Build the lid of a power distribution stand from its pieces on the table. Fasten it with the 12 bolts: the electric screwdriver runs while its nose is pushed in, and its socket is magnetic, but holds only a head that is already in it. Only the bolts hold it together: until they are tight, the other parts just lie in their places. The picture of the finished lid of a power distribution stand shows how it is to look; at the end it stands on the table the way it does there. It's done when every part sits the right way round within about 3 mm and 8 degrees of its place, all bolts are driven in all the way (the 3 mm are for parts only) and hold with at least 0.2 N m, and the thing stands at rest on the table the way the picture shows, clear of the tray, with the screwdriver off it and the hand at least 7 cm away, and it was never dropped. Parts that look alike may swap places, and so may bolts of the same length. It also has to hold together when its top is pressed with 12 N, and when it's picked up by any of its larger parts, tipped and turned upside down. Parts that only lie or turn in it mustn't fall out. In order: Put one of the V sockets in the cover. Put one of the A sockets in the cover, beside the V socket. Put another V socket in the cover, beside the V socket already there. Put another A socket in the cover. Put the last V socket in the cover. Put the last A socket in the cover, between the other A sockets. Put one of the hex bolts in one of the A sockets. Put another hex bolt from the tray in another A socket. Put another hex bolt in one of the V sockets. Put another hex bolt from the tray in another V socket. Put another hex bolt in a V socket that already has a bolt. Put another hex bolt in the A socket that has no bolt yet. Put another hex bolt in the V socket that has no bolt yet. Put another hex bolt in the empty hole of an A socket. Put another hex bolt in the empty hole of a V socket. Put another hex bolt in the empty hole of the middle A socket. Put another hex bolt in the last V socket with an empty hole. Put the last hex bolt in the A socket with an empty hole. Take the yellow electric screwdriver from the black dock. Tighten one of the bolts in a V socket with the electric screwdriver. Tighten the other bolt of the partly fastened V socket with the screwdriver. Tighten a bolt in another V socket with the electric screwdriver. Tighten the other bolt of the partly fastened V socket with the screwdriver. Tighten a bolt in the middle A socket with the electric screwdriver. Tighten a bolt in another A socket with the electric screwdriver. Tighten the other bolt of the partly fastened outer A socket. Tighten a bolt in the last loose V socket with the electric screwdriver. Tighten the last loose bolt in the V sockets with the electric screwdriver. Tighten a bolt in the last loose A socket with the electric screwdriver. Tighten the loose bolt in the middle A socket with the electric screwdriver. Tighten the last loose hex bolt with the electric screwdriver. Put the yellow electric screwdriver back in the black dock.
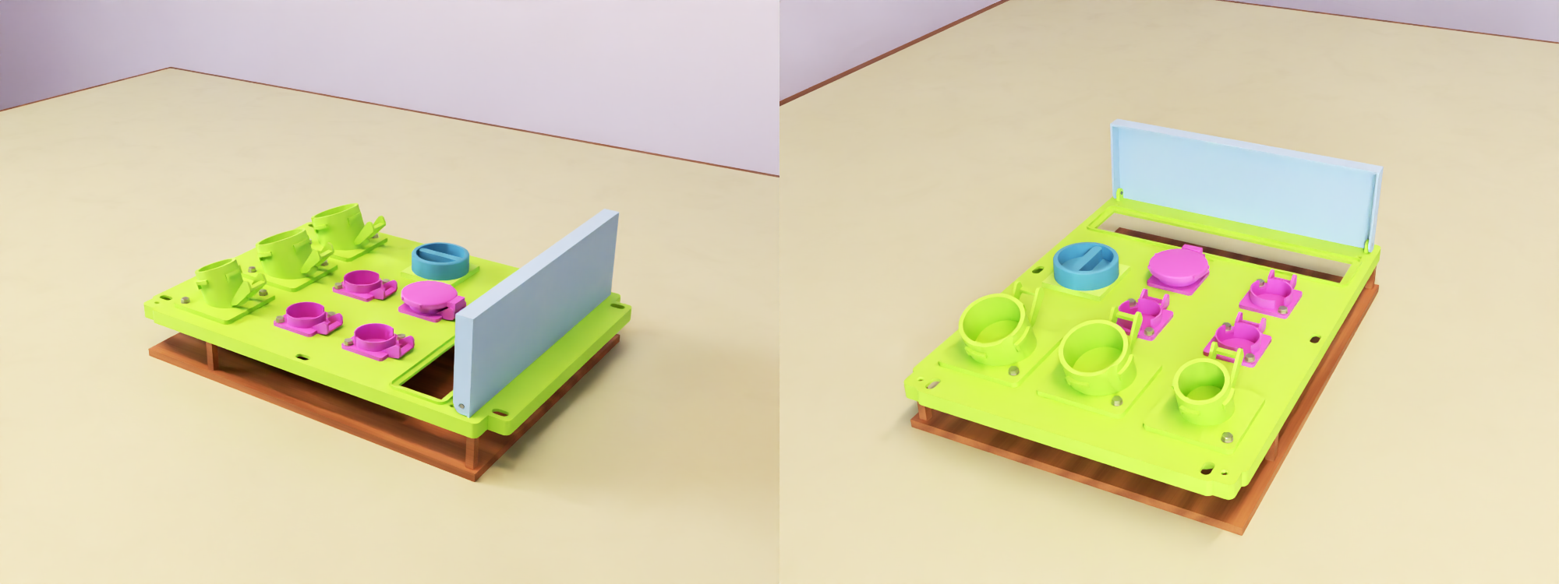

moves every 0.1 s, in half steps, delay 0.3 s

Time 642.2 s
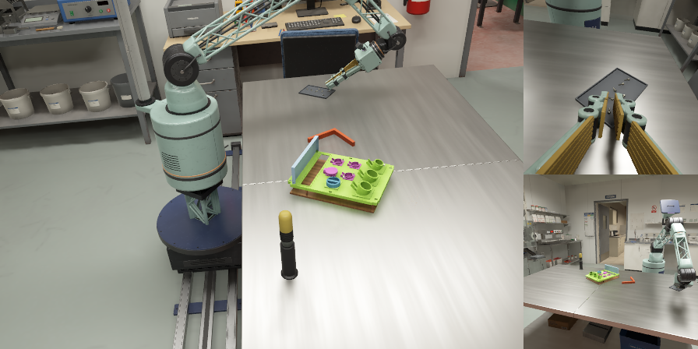C535 R561728748420560501503503600011e546601729

R500506500
R500506500
R500504500
R500504500
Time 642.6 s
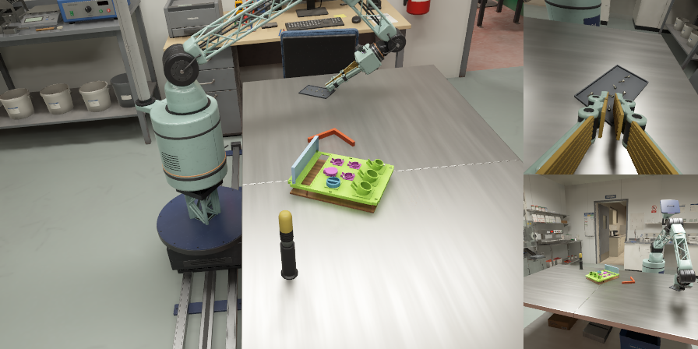C535 R561730748420560501503502600011e546602729

hold
hold
hold
hold
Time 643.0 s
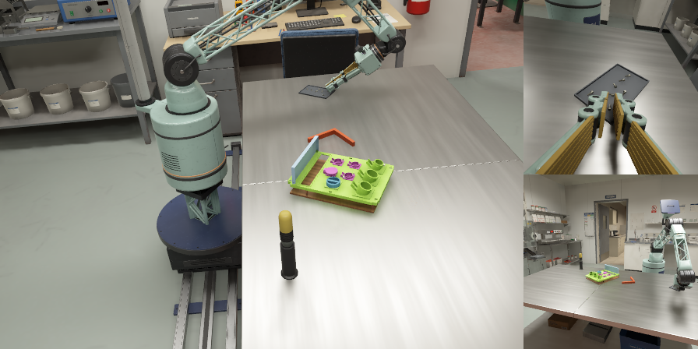C535 R561731748420560501503502600011e547603729

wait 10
R500500500500500500489
hold
hold
hold
hold
hold
hold
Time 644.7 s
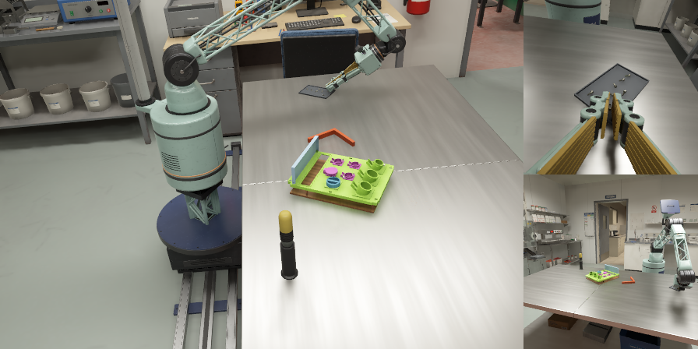C535 R561731748420560501503502600006e547603729

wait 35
R500498500
R500492500
R500486500
R499478498
R509474478497506499500
R523470446492514497500
R532474417487522495500
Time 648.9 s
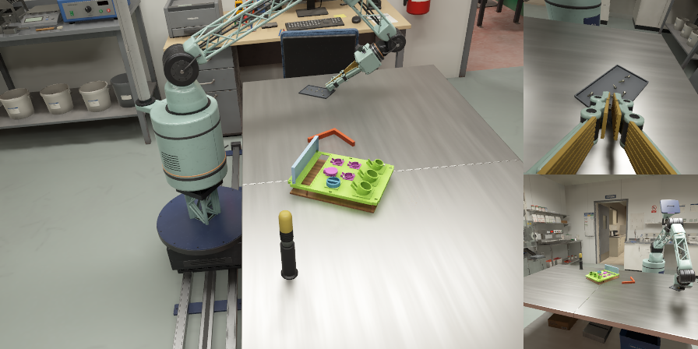C535 R561729748420560501503502600005e546602729

R532478403484528495500
R533484399479528493500
R533486401479528493500
R531486404477528494500
